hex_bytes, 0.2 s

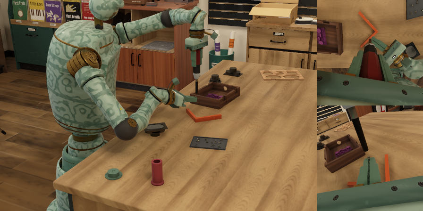R 138 750 1916, 85 27 45, 47 2 -89, 2. L 153 579 1924, 0 100 0, -67 0 -75, 31. Base. Camera 855, -1 38 93, 100 3 0

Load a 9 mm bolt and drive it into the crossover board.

80E7D780A80081A7D7FFF800800800800800800D5F800800800
